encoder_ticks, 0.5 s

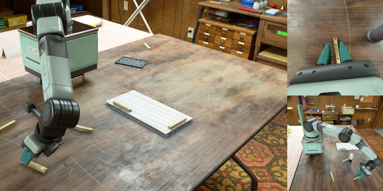R joints 36 85 6 41 -31 83 -35, 415 -425 38, -56 -12 -82, -21 98 0, 28. Camera 1155 -823 655, -57 68 -46, 75 66 5
2460,3012,2114,2510,1698,2988,1649,28

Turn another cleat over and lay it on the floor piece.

2458,3018,2114,2505,1697,2985,1649,28
